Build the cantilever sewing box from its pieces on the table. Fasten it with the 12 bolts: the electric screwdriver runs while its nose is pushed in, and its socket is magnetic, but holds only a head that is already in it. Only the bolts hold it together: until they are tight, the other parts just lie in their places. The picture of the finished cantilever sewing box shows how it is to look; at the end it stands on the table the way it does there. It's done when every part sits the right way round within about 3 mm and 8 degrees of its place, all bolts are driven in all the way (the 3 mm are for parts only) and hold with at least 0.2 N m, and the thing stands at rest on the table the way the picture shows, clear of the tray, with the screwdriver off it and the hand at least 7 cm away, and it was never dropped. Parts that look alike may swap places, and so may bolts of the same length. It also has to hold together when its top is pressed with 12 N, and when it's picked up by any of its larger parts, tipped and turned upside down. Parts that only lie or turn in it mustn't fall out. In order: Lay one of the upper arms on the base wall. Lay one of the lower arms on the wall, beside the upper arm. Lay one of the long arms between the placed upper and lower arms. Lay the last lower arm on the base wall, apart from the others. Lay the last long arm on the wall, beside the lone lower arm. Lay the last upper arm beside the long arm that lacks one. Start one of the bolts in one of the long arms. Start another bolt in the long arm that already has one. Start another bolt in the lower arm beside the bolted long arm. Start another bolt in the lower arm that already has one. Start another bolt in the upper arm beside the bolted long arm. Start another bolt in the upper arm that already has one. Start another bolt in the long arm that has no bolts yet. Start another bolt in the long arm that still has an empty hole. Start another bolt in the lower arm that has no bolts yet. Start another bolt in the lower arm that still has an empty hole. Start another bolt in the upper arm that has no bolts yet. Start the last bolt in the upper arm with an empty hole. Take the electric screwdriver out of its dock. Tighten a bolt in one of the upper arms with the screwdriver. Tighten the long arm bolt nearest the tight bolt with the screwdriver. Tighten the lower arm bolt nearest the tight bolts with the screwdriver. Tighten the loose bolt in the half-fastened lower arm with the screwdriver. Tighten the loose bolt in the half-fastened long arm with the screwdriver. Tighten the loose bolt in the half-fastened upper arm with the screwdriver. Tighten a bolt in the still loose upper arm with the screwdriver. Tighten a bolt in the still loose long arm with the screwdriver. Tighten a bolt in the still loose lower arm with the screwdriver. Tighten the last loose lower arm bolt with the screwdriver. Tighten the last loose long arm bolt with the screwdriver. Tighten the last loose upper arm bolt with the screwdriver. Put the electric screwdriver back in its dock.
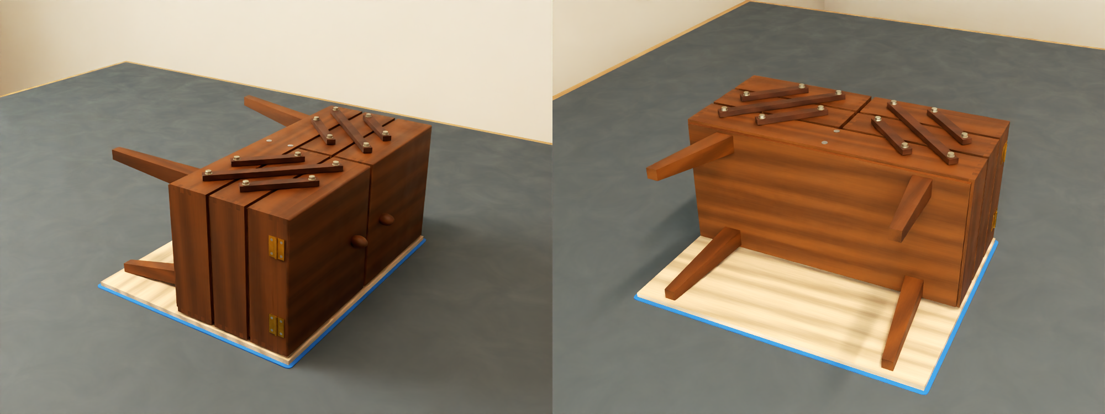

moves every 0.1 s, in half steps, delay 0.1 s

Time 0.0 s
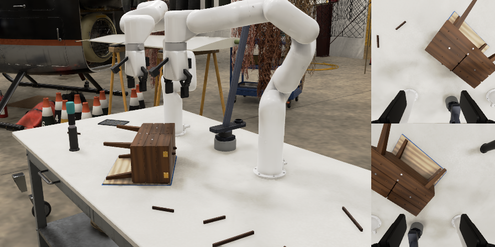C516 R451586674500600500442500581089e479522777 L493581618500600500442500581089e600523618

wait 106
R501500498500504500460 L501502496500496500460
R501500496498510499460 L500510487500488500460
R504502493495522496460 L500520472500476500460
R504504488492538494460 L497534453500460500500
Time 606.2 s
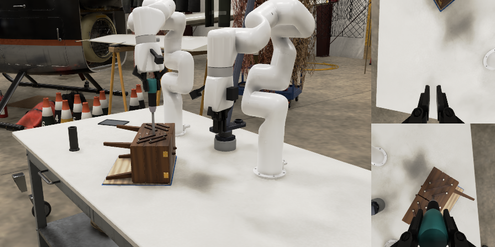C516 R470577632511598481412500452036e484521749 L527594558500600499562501578012e592523642

hold
hold
hold
hold
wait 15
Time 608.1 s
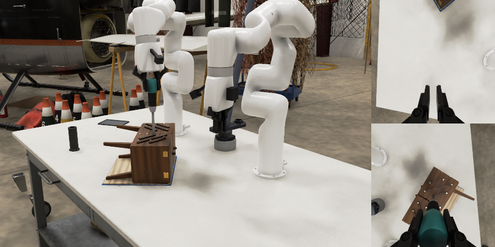C516 R470577632511598481412500452036e484521749 L527594558500600499562501578012e592523642

hold
hold
hold
hold
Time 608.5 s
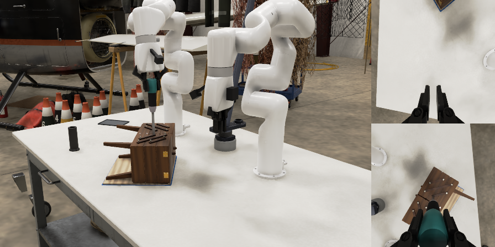C516 R470577632511598481412500452036e484521749 L527594558500600499562501578012e592523642

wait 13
R499514504
R499508504
R499496504
R497486503
R502480501
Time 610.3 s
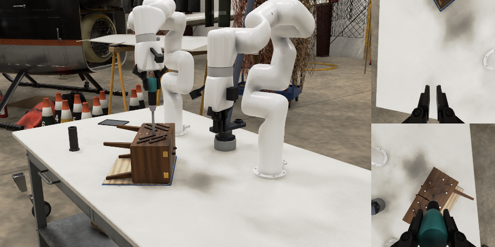C516 R470576633511598481412500452036e484521749 L527594558500600499562501578012e592523642

R508472499
R529478493
R549492488
R551494488
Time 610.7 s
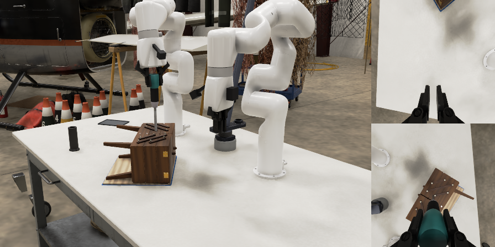C516 R474572632510598482412501452036e484521748 L527594558500600499562501578012e592523642

R542496490
R525496495
R515496497
R508496499
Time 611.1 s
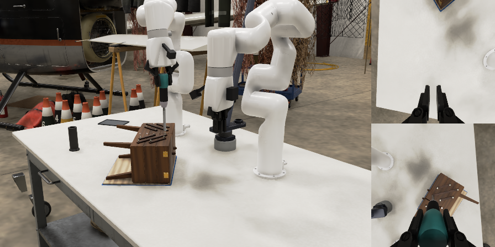C516 R481572630510598482412500453036e484521747 L527594558500600499562501578012e592523642

hold
hold
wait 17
R497500503
R496502507
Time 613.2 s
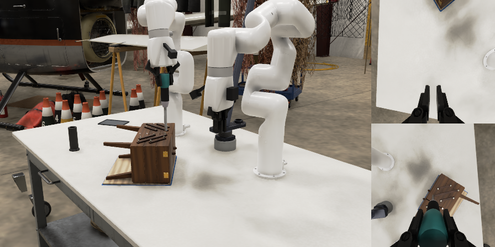C516 R482572630510598482412500452036e484521747 L527594558500600499562501578012e592523642

R495504509
R495506509
R496506505
R497504500
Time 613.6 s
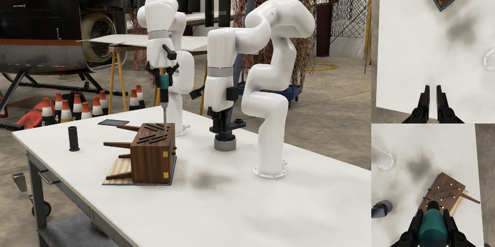C516 R481573632510598482412500452036e485521749 L527594558500600499562501578012e592523642

R500508500
R500510500
R500508503
R499512504
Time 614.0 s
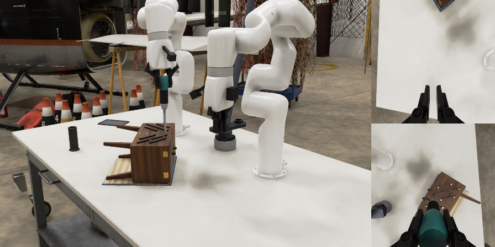C516 R481574632510598482412500452036e485521749 L527594558500600499562501578012e592523642

R499516504
R499516504
R499520504
R499522504
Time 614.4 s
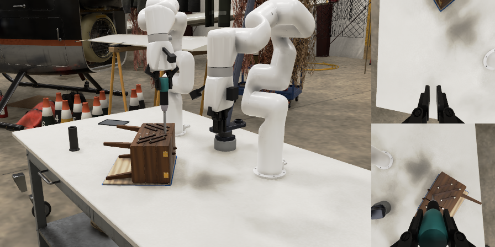C516 R481576632510598481412500452036e486521750 L527594558500600499562501578012e592523642

hold
R500522503
hold
hold
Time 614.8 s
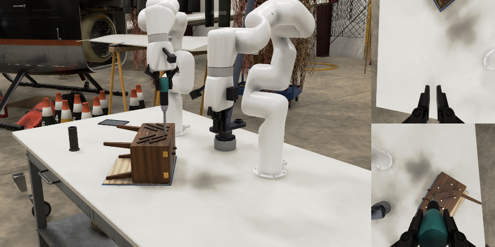C516 R481576632510598481412500452036e486521750 L527594558500600499562501578012e592523642

R499522502
hold
hold
R500522503
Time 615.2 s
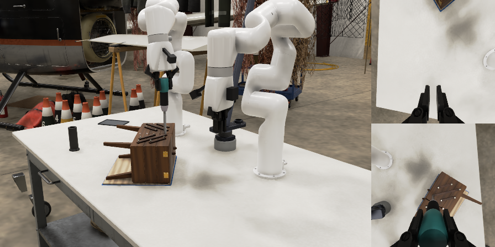C516 R481576632510598481412500452036e486521750 L527594558500600499562501578012e592523642

hold
hold
hold
hold
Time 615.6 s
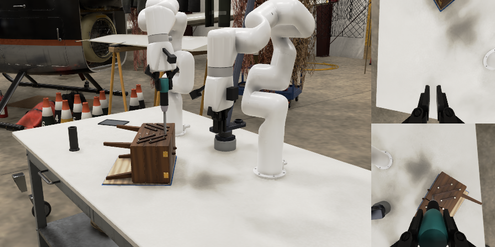C516 R481576632510598481412500452036e486521750 L527594558500600499562501578012e592523642

hold
hold
hold
hold
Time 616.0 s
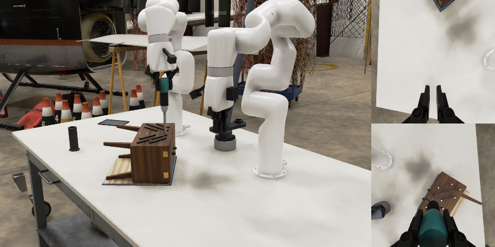C516 R481576632510598481412500452036e486521750 L527594558500600499562501578012e592523642

hold
R499520504
hold
hold
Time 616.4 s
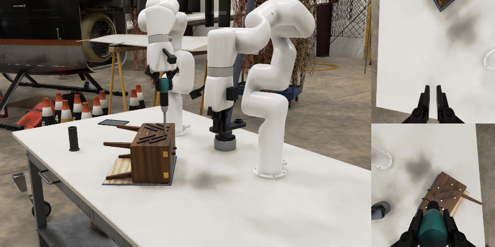C516 R481576632510598481412500452036e486521750 L527594558500600499562501578012e592523642

hold
hold
hold
hold
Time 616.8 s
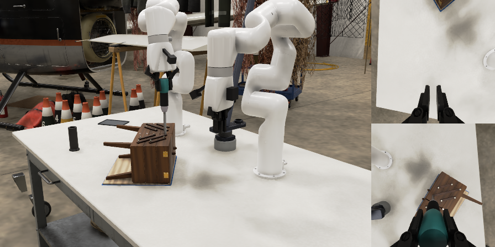C516 R481577632510598481412500452036e486521750 L527594558500600499562501578012e592523642

R500518503
hold
hold
hold
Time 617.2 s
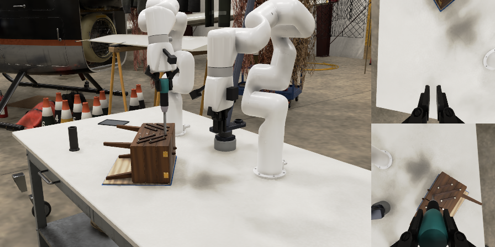C516 R481577632510598481413500452036e486521750 L527594558500600499562501578012e592523642

hold
hold
R499518504
hold
R499520504
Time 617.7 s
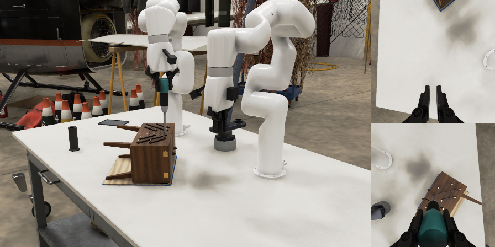C516 R481577632510598481412500452036e486521750 L527594558500600499562501578012e592523642

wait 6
R499518504
R499512504
R500502503
R499490502
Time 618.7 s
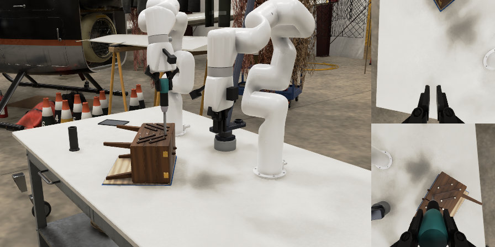C516 R481577632510598481412500452036e487521750 L527594558500600499562501578012e592523642

R500482500
R499474494
R501470480
R500484459
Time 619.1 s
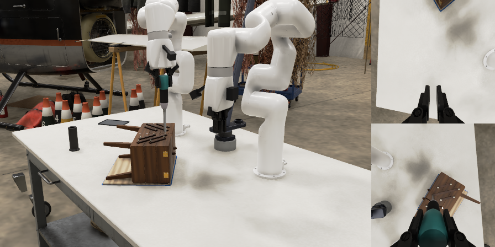C516 R481572631510598482412500453036e486521749 L527594558500600499562501578012e592523642

R500494446
R502494450
R503494461
R503496477
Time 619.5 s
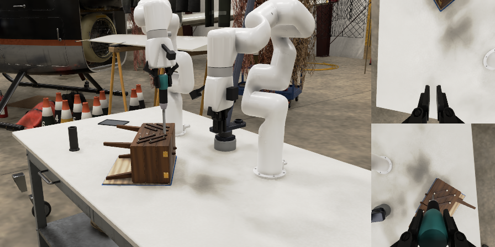C516 R481571621510598482412500452036e478523739 L527594558500600499562501578012e593523643

R502498488
hold
hold
hold
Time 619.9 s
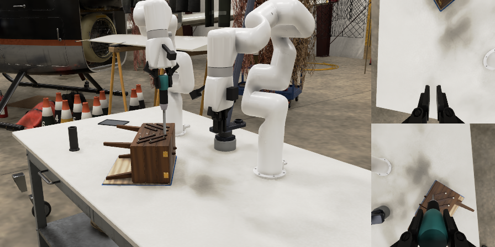C516 R482571619510598482412500452036e476525736 L527594558500600499562501578012e592523642

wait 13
R499498502
R497500503
R495504506
R495506509
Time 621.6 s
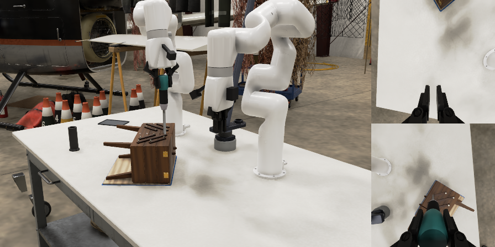C516 R481571619510598482412500452036e476524736 L527594558500600499562501578012e592523642

R495506509
R498504506
R499506502
R500508500
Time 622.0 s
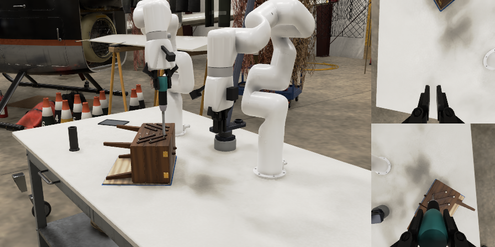C516 R481573621510598482412500452036e477524738 L527594558500600499562501578012e592523642

R500508500
R500508503
R499510504
R499512504
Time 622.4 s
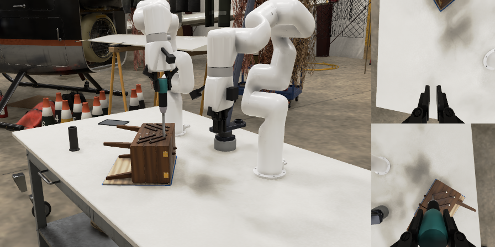C516 R481575621510598482412500452036e477523739 L527594558500600499562501578012e592523642

R499518502
R499520502
R499522502
R500522503
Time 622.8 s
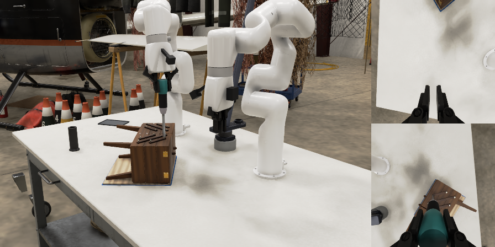C516 R481576621510598481412500452036e477523739 L527594558500600499562501578012e592523642

hold
hold
hold
hold
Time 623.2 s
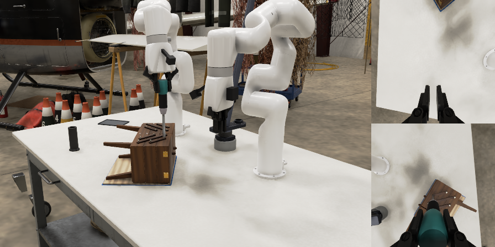C516 R481576621510598481412500452036e478523739 L527594558500600499562501578012e592523642

hold
hold
hold
hold
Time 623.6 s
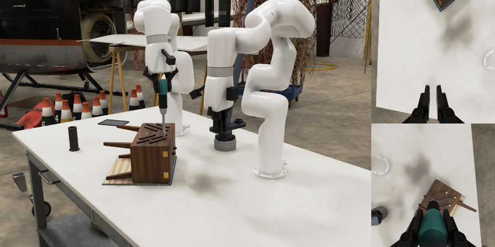C516 R481576621510598481412500452036e478523739 L527594558500600499562501578012e592523642

hold
R500520503
hold
hold
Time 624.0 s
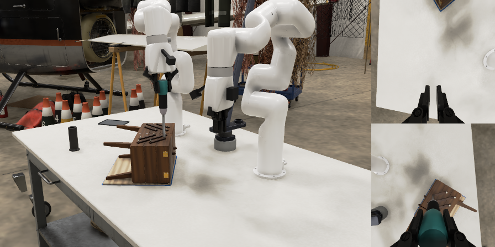C516 R481576621510598481412500452036e478523739 L527594558500600499562501578012e592523642

R497520503
hold
hold
R500520503
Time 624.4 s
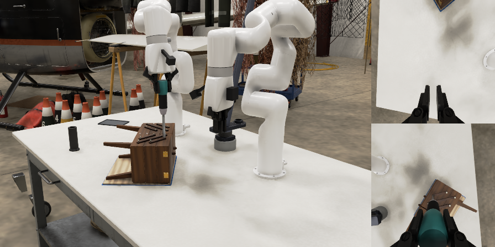C516 R481576621510598481412500452036e478523740 L527594558500600499562501578012e592523642

hold
R500520503
R499520502
hold
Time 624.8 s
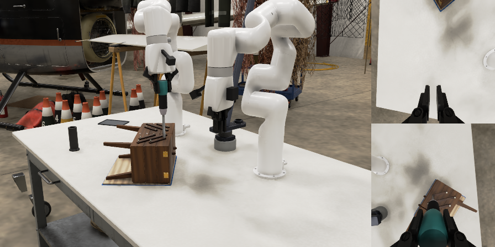C516 R481576621510598481412500452036e478523740 L527594558500600499562501578012e592523642

R499520502
hold
R500520503
hold
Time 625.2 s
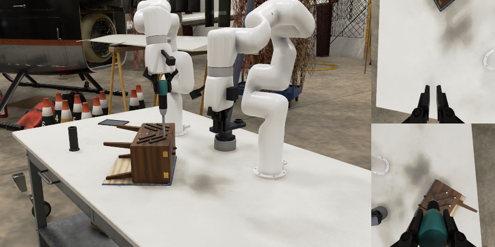C516 R481577621510598481412500452036e478523739 L527594558500600499562501578012e592523642

R499520504
hold
hold
hold
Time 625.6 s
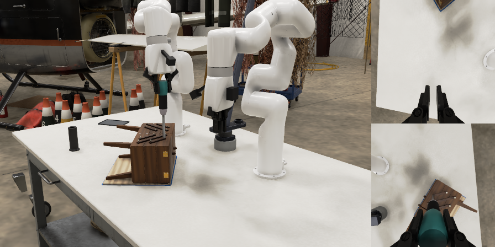C516 R481577621510598481412500452036e478523740 L527594558500600499562501578012e592523642

hold
hold
hold
hold
hold
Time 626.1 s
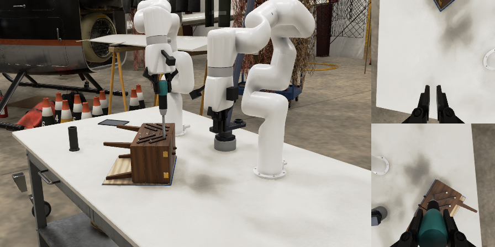C516 R481577621510598481412500452036e478523740 L527594558500600499562501578012e592523642

R500520503
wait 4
R500516503
R499510504
R499500504
R500488503
R499480502
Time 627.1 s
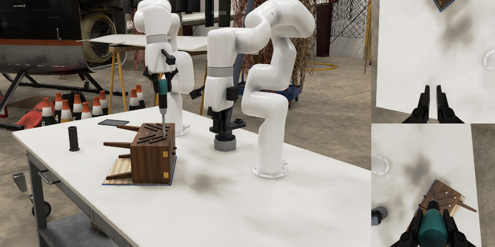C516 R481576621510598481412500452036e478523740 L527594558500600499562501578012e592523642

R497472497
R490472487
R477488468
R466496457
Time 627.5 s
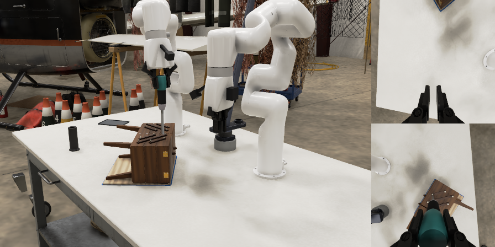C516 R479572620510598482412500452036e476524738 L527594558500600499562501578012e592523642

R463492454501500498500
R472494462
R477496468
R482498478
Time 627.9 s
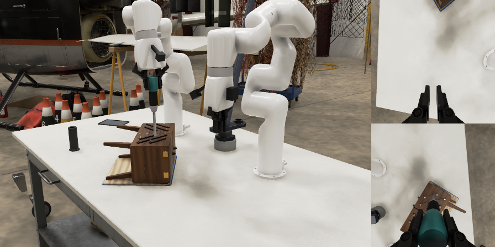C516 R472571611511598483412501452036e470529727 L527594558500600499562501578012e593523643

R490498487
R495498493
hold
R501496498
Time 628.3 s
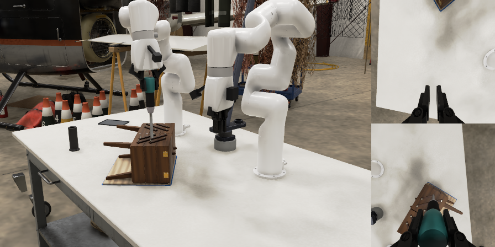C516 R470571608511598483412501452036e468532723 L527594558500600499562501578012e592523642

hold
hold
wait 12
R499498502
R495502506
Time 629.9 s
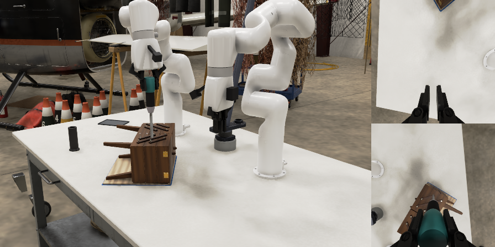C516 R470571608511598483412501452036e468532723 L527594558500600499562501578012e592523642

R492504509
R492504509
R495504506
R497506503502500501500
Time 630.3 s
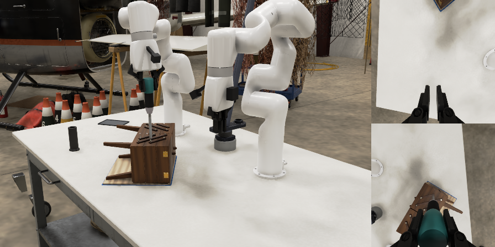C516 R469572610510598483412501452036e468531725 L527594558500600499562501578012e592523642

R499508502
R500508500
R500508500
R499508502
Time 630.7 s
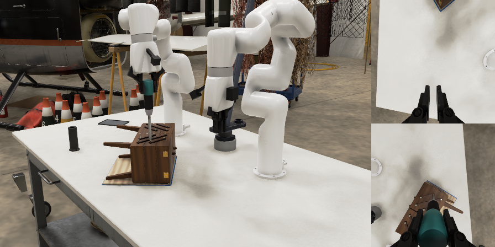C516 R469574610510598484412501452036e468531725 L527594558500600499562501578012e592523642

R500512503
R499518504
R501522506
R500524503
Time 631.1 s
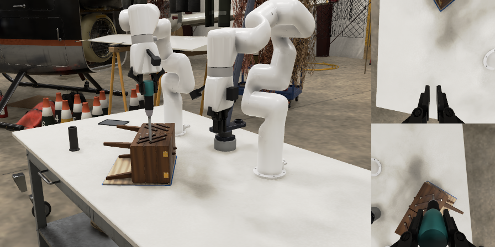C516 R469575610510598483412501452036e469530726 L527594558500600499562501578012e592523642

R500526503
R497526503
hold
hold
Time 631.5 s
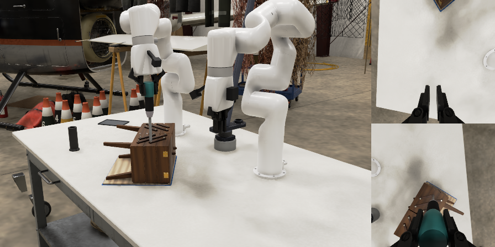C516 R469576610510598482412500452036e469529727 L527594558500600499562501578012e592523642

hold
hold
hold
R497520503
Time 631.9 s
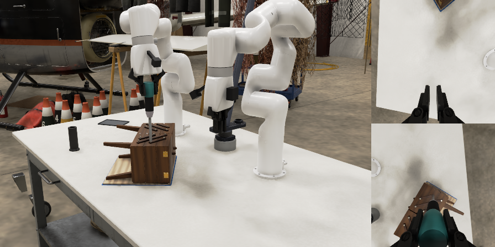C516 R469576610510598482412500452036e469529727 L527594558500600499562501578012e592523642

hold
hold
hold
hold
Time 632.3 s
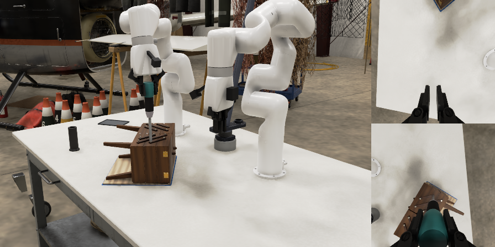C516 R469576610510598482412500452036e469529727 L527594558500600499562501578012e592523642

hold
hold
hold
hold
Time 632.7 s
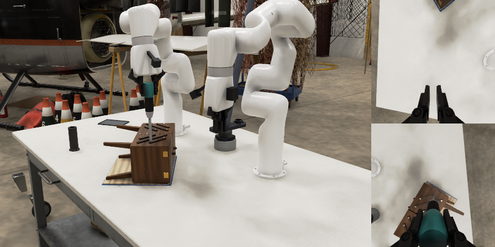C516 R469576610510598482412500452036e469529727 L527594558500600499562501578012e592523642

hold
R499518504
hold
hold
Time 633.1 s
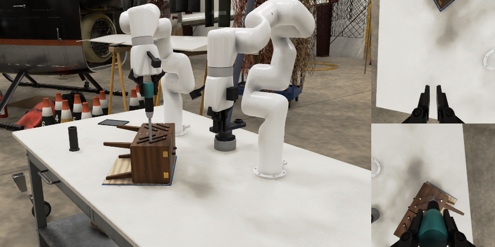C516 R469576610510598482412500452036e469529727 L527594558500600499562501578012e592523642

R497518503
hold
R497520503
hold
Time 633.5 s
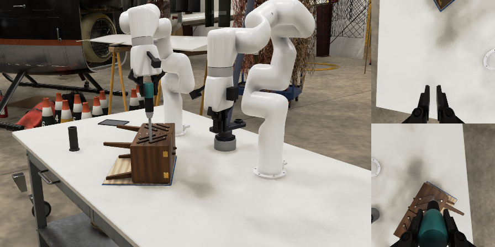C516 R469577610510598482412500452036e469529727 L527594558500600499562501578012e592523642

hold
R498518506
hold
hold
